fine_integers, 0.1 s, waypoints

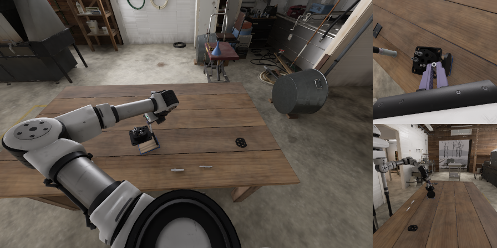R 729 160 970, 27 52 -81, 69 -69 -22, 9. Base. Camera 248 -4 1479, 67 -3 -75, -5 -100 0
72910,16034,97047,-24805,-9295,-6360,922,0,0,0

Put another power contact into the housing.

72645,19318,99541,-22641,-9798,-7566,0,13,25,3
